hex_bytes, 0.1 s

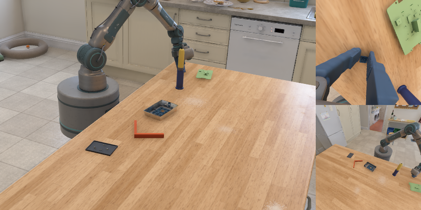R 182 899 2329, 22 97 -14, 39 -21 -89, 21. Base. Camera 914, 1 44 90, 100 -3 0

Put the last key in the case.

8027F8813800800800C3D800800800
